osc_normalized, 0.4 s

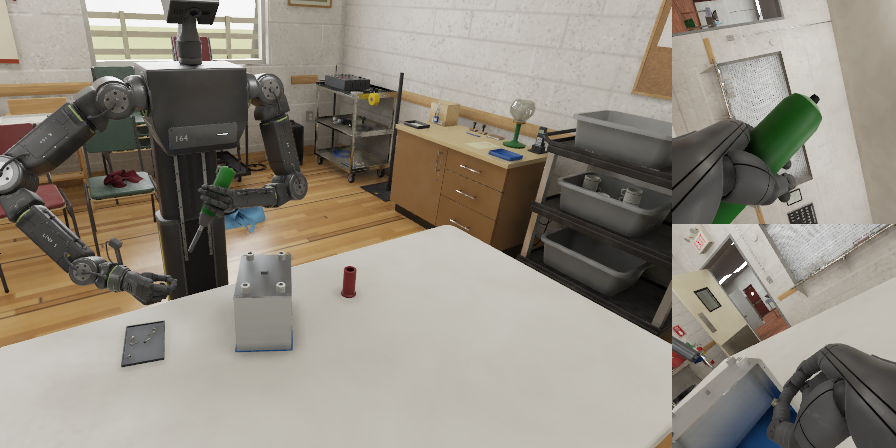R 387 -179 166, 1 97 -26, 100 -1 0, 0, tips 16 35 90, 16 45 91, 6 38 52, -8 36 47, -18 35 43. L 397 -95 407, 37 -75 54, -90 -44 0, 0, tips 13 -45 102, 17 -65 105, 3 -39 104, -10 -50 102, -24 -52 91. Base. Camera 1340 -369 791, -74 51 -44, 54 84 5

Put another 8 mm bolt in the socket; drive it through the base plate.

[-0.015, 0.005, 0.001, 0.000, 0.000, 0.000, 1.00, 0.000, 0.000, 0.000, 0.000, 0.000, 0.000, 0.000, 0.000, 0.000, 0.000, 0.000, 0.000, 0.000, 0.000, 0.000, 0.045, -0.084, -0.171, -0.001, 0.115, 0.201, 1.00, 0.000, 0.000, 0.000, 0.000, 0.000, 0.000, 0.000, 0.000, 0.000, 0.000, 0.000, 0.000, 0.006, 0.004, 0.000, 0.000, 0.000, 0.000]
